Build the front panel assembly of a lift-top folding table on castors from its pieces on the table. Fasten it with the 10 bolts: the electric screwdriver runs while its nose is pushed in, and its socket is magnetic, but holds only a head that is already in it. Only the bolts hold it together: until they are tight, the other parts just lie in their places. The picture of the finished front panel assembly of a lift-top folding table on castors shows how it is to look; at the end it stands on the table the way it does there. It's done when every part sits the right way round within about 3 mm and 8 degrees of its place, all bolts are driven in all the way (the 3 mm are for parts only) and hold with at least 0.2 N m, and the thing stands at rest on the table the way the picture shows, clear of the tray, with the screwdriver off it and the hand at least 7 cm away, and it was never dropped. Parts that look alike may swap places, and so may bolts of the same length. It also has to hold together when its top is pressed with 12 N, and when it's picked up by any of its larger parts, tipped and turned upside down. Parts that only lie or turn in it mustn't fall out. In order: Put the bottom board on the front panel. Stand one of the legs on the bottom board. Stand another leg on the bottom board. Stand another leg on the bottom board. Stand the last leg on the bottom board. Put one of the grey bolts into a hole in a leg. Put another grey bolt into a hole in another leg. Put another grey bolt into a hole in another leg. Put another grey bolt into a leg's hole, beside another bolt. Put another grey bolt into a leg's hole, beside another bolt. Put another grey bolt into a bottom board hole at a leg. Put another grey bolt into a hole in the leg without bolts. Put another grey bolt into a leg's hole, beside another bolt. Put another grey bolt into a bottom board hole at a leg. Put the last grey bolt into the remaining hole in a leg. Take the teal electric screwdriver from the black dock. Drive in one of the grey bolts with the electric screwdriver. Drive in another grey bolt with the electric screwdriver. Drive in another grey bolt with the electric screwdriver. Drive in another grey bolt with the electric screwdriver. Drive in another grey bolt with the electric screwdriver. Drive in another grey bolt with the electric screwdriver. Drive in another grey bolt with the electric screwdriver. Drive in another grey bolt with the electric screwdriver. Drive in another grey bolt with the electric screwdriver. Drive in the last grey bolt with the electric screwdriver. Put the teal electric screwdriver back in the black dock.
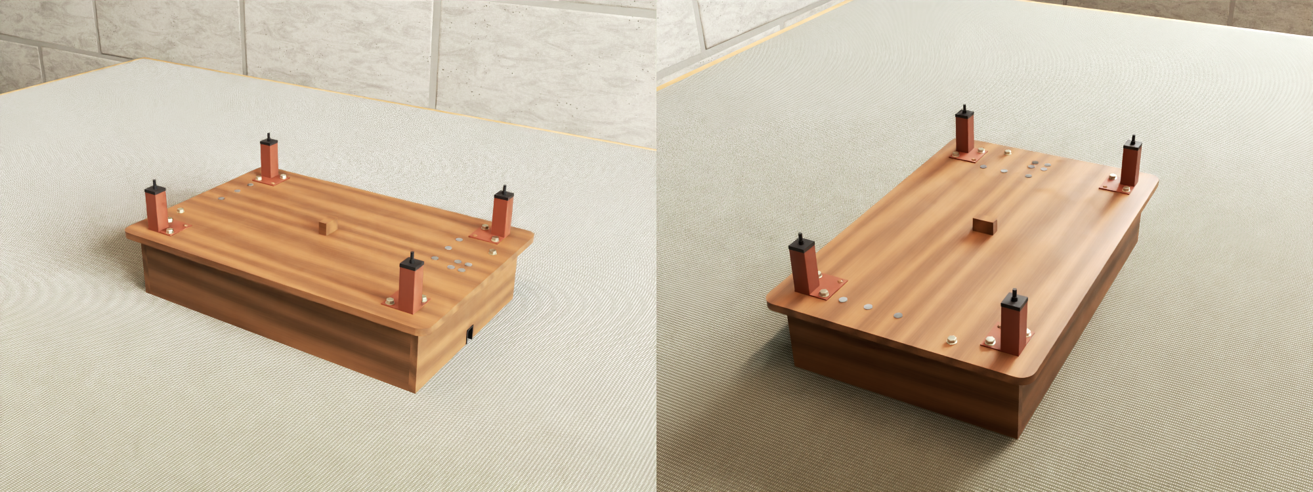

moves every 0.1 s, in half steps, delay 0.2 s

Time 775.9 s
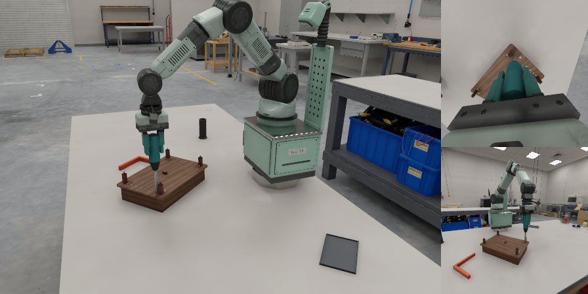C522 R446612513500600499410499457037e509505535

R500508500
hold
hold
hold
hold
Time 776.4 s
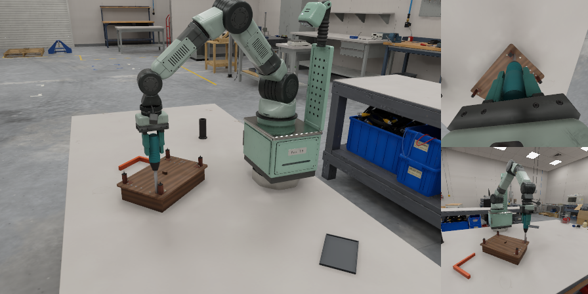C522 R446612513500600500410500457037e509505535

hold
hold
hold
hold
hold
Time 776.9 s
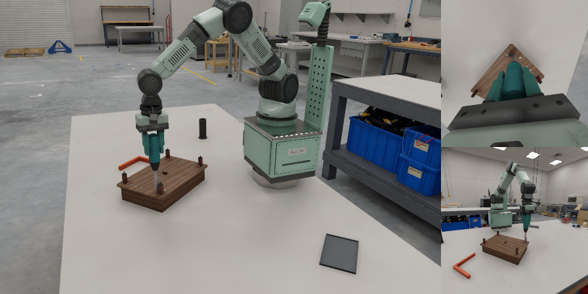C522 R446612513500600500410500457037e509505535

hold
hold
hold
hold
hold
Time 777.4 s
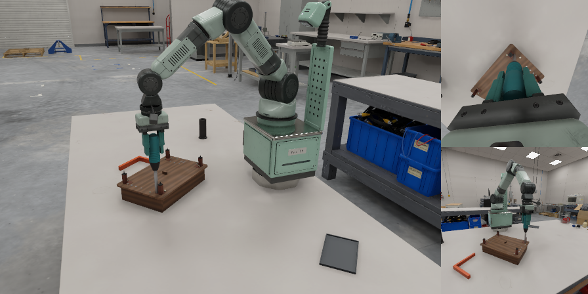C522 R446612513500600500410500457037e509505535

hold
hold
hold
hold
hold
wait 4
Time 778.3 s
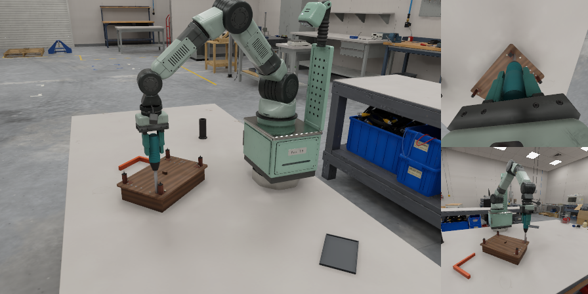C522 R446612513500600500410500457037e509505535

hold
hold
hold
hold
hold
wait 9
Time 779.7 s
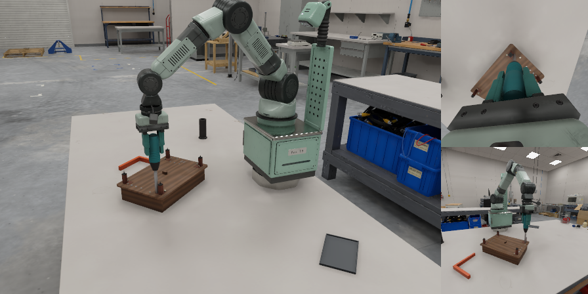C522 R446612513500600500410500457037e509505535

hold
hold
hold
hold
hold
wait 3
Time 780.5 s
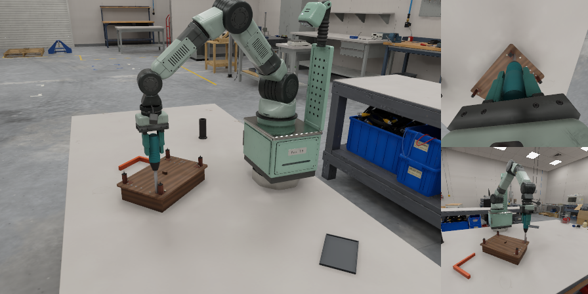C522 R446612513500600500410500457037e509505535

hold
hold
hold
hold
hold
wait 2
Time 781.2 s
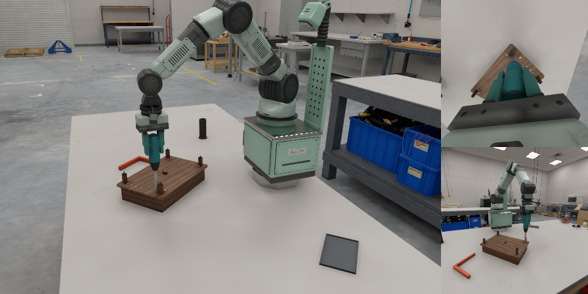C522 R446612513500600500410500457037e509505535

hold
hold
hold
hold
hold
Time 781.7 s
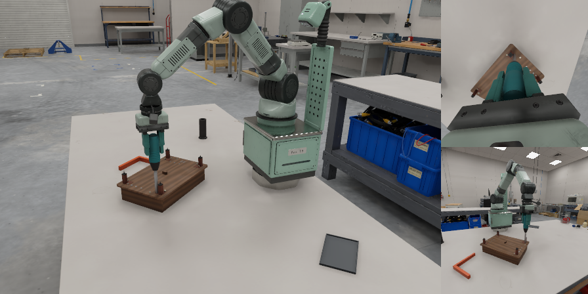C522 R446612513500600500410500457037e509505535

hold
hold
hold
hold
hold
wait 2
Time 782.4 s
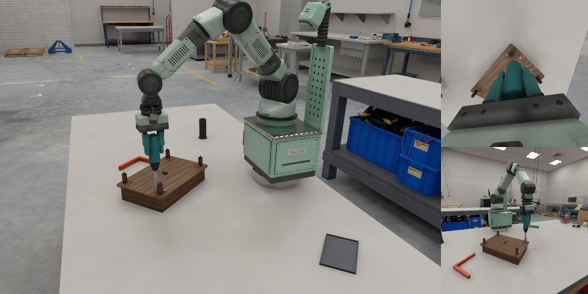C522 R446612513500600500410500457037e509505535

hold
hold
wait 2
R497502503498500496500
R491496509495500493500
R481500517489500485500
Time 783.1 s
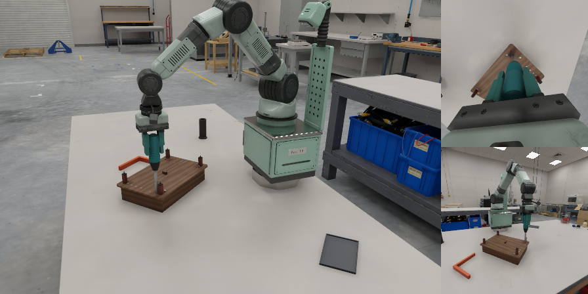C522 R446612513500600500410500457037e508505535

R472504526483500477500
R467508530480500474500
R467512530480500474500
R470512526481500476500
R473512523482500479500
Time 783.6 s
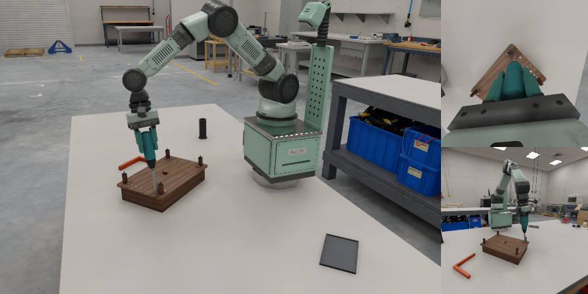C522 R439612518519597484410510457037e493512546

R486492517494498492500
R501468513506494508500
R523458497515490520500
R538460483519490524500
R547466477518486527500
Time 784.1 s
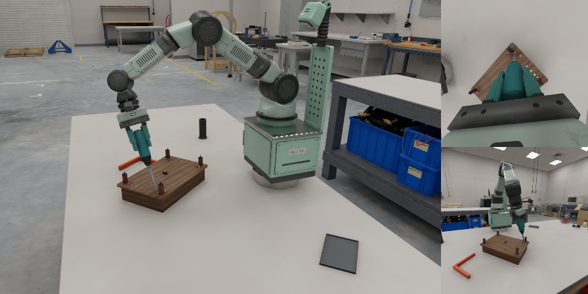C522 R436610523526594479413514453037e492512549

R549470476518482527500
R547476477515482524500
R540482482513484519500
R533492485507490512500
R522502486502496505500
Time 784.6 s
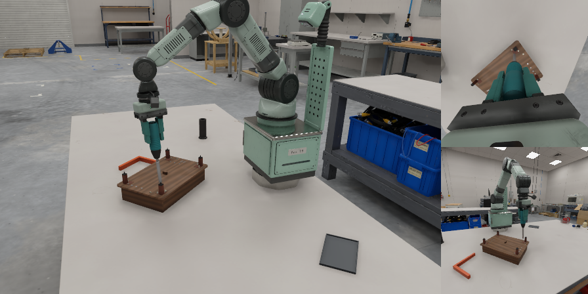C522 R448602517504600497418502442037e512499542

R511504491501498502500
hold
hold
hold
Re495498509
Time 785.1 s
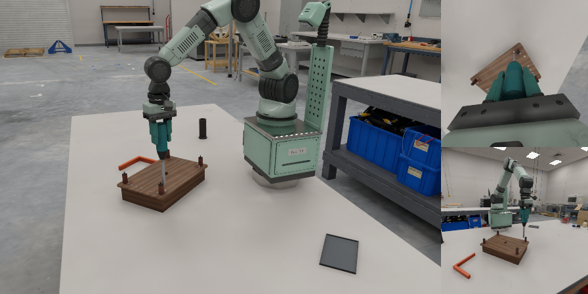C522 R452603515500600500420500439037e514497541

hold
hold
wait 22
R507500497503500503500
R520504487507500512500
R529506481513500519500
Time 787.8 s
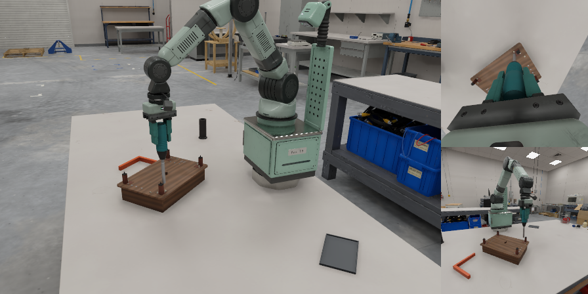C522 R453603515499600501420500439037e514497541

R531506480513500519500
R531506480513500519500
R529506481513500519500
R531506480513500519500
R531506482511500519500
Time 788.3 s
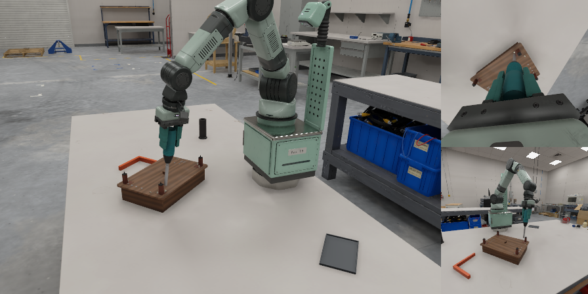C522 R461605509482598512421493439037e527496533

R531506480511500519500
R531506480513500519500
R523502483511500515500
R510500493
hold
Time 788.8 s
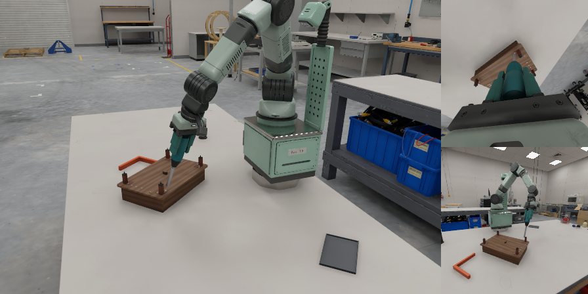C522 R468607504465591522423486438037e540499523

hold
hold
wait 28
R500502500
R498506501
R496508502
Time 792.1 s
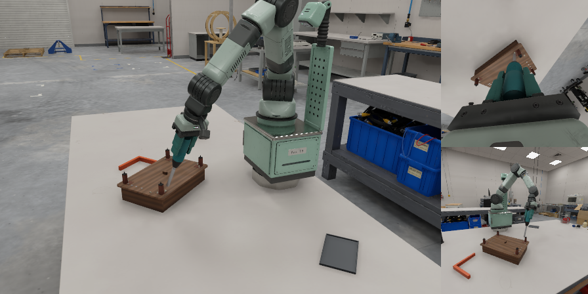C522 R468608504465591523423486438037e540499523

R494508501
R496508500
R496508502
R497508503
R495508504
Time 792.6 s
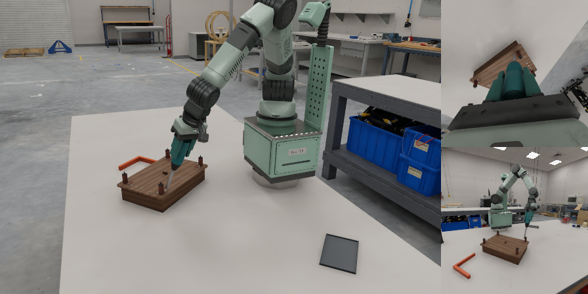C522 R467610505465591523423486438037e539501521

R496506502
R498504501
R498502501
R498502501
R498502501
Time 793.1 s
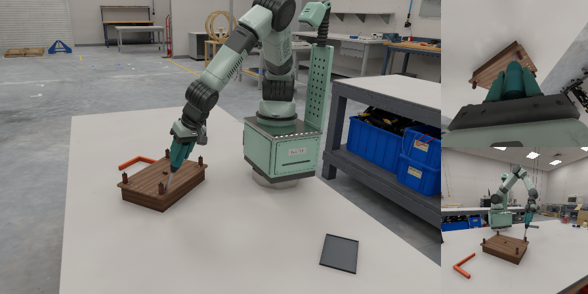C522 R466612505465591523423486438037e538502520

hold
R498502501
R498504501
hold
R498504501
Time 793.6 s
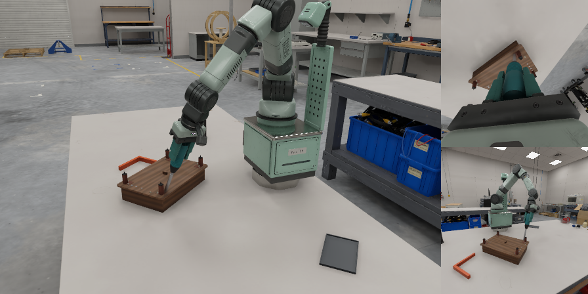C522 R466613505465591523423486438037e538502520

hold
R498506501
hold
R498506501
R500498500500500500500
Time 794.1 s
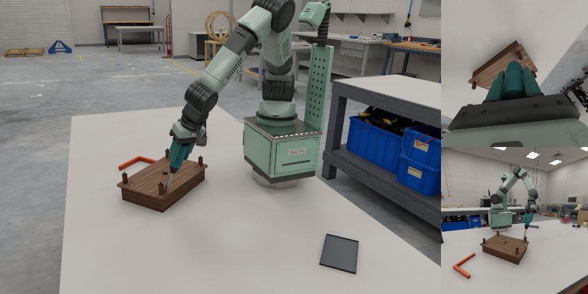C522 R466613505465591523423486438037e538502520

hold
hold
hold
hold
hold
hold
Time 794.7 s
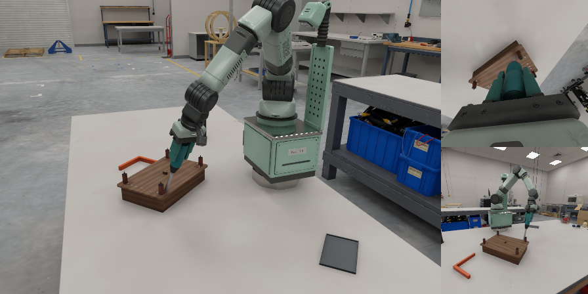C522 R466613505465591523423486438037e538502520

R498504501
R496508502
R496504502
R498500501
R500500500
R498500501500500500500
R490496507495500493500
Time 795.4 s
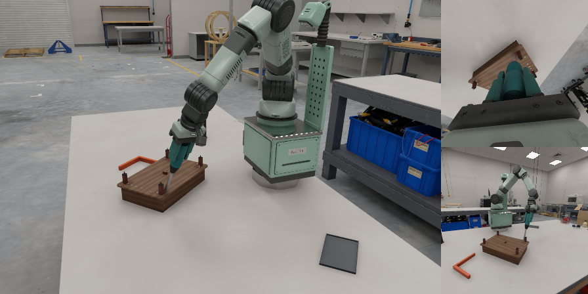C522 R466613505466591523423487438037e537502520

R480492513489500485500
R474492516487500481500
R472492517487500481500
R473492518489500481500
R473492518489500481500
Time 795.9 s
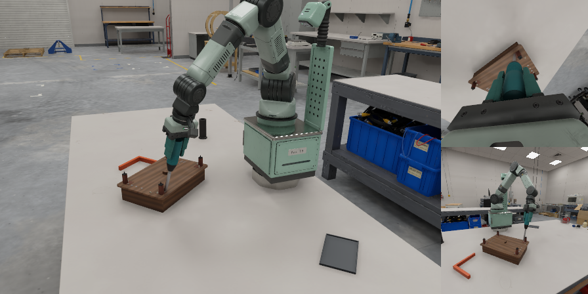C522 R462611508476596516421490439036e530499526

R473494518489500481500
R475496518489500481500
R475496518490500483500
R476496515491500484500
R485498511493500490500
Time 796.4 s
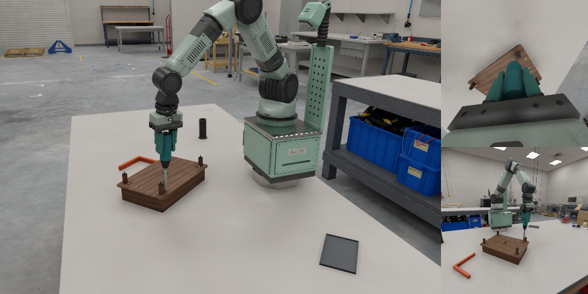C522 R454610513496600503421498439036e514499539

R493498505498500496500
hold
R500498500
Re507502486
hold
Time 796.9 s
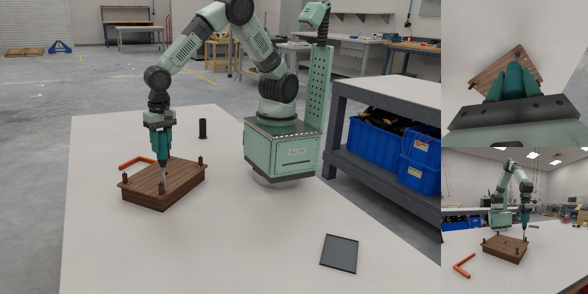C522 R452610514500600500420500439036e510500541

hold
R500502500
R500504500
R500506500
R501508502
R501510502
